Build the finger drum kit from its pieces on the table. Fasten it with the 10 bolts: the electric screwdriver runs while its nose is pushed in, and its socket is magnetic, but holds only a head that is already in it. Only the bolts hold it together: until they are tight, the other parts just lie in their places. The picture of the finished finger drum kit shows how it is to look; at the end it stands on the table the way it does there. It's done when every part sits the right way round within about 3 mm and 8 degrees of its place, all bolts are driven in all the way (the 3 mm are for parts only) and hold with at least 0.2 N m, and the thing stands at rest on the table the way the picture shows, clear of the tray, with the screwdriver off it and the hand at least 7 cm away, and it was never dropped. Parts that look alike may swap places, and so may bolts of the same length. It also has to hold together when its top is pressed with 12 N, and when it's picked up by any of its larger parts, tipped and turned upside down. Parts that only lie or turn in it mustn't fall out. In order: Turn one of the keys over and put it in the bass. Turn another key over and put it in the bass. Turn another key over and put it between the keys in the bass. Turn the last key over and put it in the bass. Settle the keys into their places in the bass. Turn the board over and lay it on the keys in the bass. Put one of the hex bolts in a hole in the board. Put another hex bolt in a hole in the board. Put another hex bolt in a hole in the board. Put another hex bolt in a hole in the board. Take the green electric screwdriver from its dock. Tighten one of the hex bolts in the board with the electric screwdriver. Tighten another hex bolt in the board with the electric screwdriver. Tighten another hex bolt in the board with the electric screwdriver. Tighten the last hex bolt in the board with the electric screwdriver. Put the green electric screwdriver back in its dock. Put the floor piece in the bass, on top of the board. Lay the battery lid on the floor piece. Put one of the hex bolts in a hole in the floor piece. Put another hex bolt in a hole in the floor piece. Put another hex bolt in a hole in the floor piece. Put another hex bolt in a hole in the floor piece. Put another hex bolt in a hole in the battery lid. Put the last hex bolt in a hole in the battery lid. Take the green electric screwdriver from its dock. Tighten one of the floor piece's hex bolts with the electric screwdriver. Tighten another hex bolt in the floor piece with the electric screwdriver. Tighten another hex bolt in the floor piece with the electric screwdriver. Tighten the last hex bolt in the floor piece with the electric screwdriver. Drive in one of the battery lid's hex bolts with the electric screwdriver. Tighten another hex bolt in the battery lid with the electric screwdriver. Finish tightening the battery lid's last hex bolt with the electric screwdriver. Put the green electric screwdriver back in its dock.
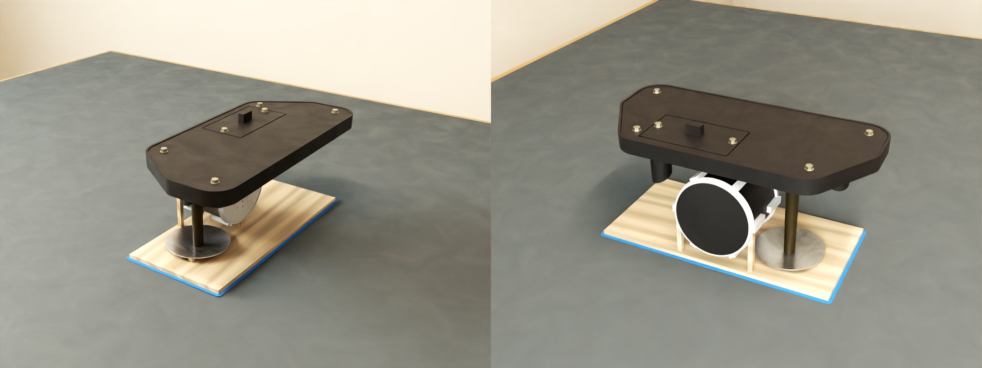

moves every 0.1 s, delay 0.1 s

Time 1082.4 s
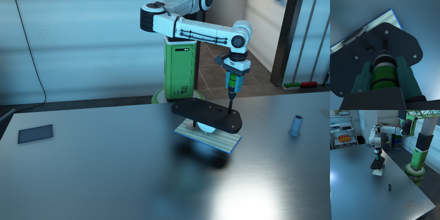C533 R572648510500600500560500420036e492582530

hold
R499504501
hold
hold
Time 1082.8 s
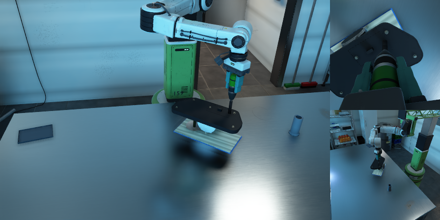C533 R572648511500600500560500420036e492582530

R500504500
hold
R500504500
hold
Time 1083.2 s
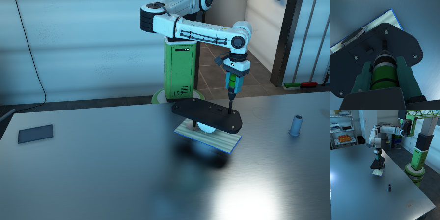C533 R572649511500600500560500420036e492583530

R500505500
hold
hold
R499505500
